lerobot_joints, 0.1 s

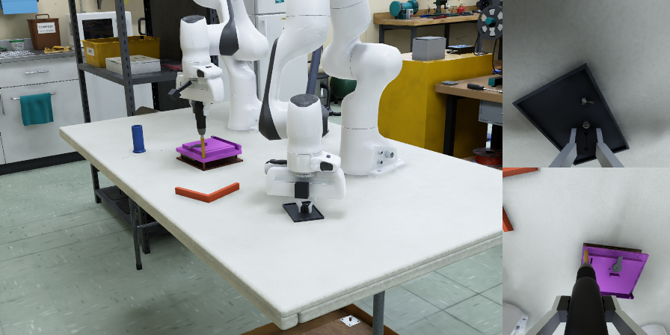R joints 17 19 31 118 -12 46 -137, 458 68 196, -1 0 -100, 21 -98 -1, 34. L joints -16 22 -8 151 26 8 -6, 412 560 17, 0 0 -100, -69 73 0, 2. Camera 1185 1633 555, -48 -82 -31, -86 51 -4
{"right_j1.pos": 17.4, "right_j2.pos": 18.5, "right_j3.pos": 30.7, "right_j4.pos": 118.4, "right_j5.pos": -12.1, "right_j6.pos": 46.4, "right_j7.pos": -137.0, "right_grip.pos": 42, "left_j1.pos": -15.9, "left_j2.pos": 22.5, "left_j3.pos": -8.1, "left_j4.pos": 151.0, "left_j5.pos": 25.8, "left_j6.pos": 7.5, "left_j7.pos": -5.6, "left_grip.pos": 2}

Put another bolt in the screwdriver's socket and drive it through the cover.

{"right_j1.pos": 17.5, "right_j2.pos": 18.8, "right_j3.pos": 30.5, "right_j4.pos": 118.7, "right_j5.pos": -12.4, "right_j6.pos": 45.9, "right_j7.pos": -136.7, "right_grip.pos": 30, "left_j1.pos": -15.9, "left_j2.pos": 22.5, "left_j3.pos": -8.1, "left_j4.pos": 151.0, "left_j5.pos": 25.8, "left_j6.pos": 7.5, "left_j7.pos": -5.6, "left_grip.pos": 0}
